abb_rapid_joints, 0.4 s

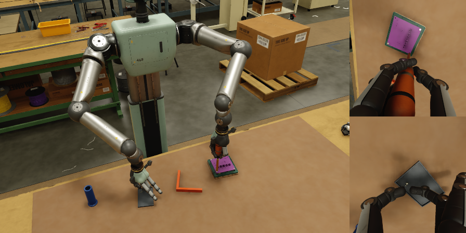R joints 55 33 -86 75 -65 -23 87, 508 -205 28, 0 2 -100, 78 62 1, 6, tips 0 -13 129, 23 101 130, 0 11 131, -23 103 129. L joints 91 28 -121 82 -61 9 -23, 555 197 168, -7 -2 -100, 98 21 -8, 22, tips 0 18 145, 23 9 140, 0 -21 148, -23 6 142. Torso joints 874. Base. Camera 1501 -323 1190, -77 25 -59, 34 94 -5
T_ROB_R: MoveAbsJ [54.6,33.1,-86.0,75.1,-64.7,-23.4,86.9], vmax, fine, tool0;
T_ROB_R: g_MoveTo 6.3;
T_ROB_R: Set_thumb [0.0,-12.8,129.1];
T_ROB_R: Set_index [23.0,101.2,130.5];
T_ROB_R: Set_middle [0.0,11.2,130.8];
T_ROB_R: Set_ring [-23.0,102.8,129.1];
T_ROB_L: MoveAbsJ [91.1,27.7,-121.2,82.4,-60.7,9.0,-22.6], vmax, fine, tool0;
T_ROB_L: g_MoveTo 21.6;
T_ROB_L: Set_thumb [0.0,18.1,145.3];
T_ROB_L: Set_index [23.0,9.2,140.5];
T_ROB_L: Set_middle [0.0,-21.2,147.7];
T_ROB_L: Set_ring [-23.0,6.0,142.0];
Set_torso [874.0];
Set_base [0.0,0.0,0.0];

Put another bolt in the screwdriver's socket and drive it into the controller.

T_ROB_R: g_MoveTo 6.2;
T_ROB_R: Set_thumb [0.0,-12.6,128.5];
T_ROB_R: Set_index [23.0,103.0,129.4];
T_ROB_R: Set_middle [0.0,10.8,130.3];
T_ROB_R: Set_ring [-23.0,102.8,129.2];
T_ROB_L: MoveAbsJ [90.9,27.6,-121.3,82.0,-60.5,9.0,-22.8], vmax, fine, tool0;
T_ROB_L: g_MoveTo 6.7;
T_ROB_L: Set_thumb [0.0,-0.2,138.1];
T_ROB_L: Set_index [23.0,9.2,140.4];
T_ROB_L: Set_middle [0.0,8.4,134.2];
T_ROB_L: Set_ring [-23.0,5.6,142.2];
